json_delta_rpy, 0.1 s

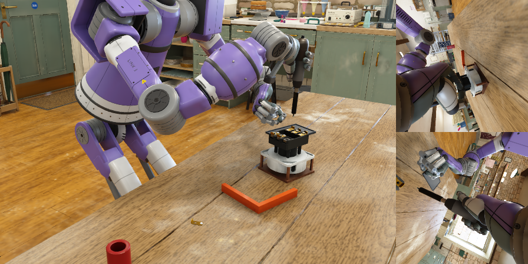R 543 99 1033, 68 64 -35, -71 70 -8, 0, tips 64 97 79, 21 34 79, 6 30 68, -11 29 66. L 451 105 860, 89 -14 -43, 17 99 2, 0, tips 17 -37 106, 18 -58 108, 6 -43 74, -9 -40 66. Base. Camera 883 -948 1254, -53 77 -36, 82 57 0

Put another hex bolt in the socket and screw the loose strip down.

{"right": {"position": {"x": -0.8, "y": -5.9, "z": -4.5}, "rotation": {"roll": -0.3, "pitch": -0.6, "yaw": 0.6}}, "left": {"position": {"x": -0.4, "y": -14.5, "z": -2.0}, "rotation": {"roll": -0.2, "pitch": -0.2, "yaw": 4.1}, "index": {"index_x": 0.2, "index_y": 1.4, "index_z": 0.0}}}
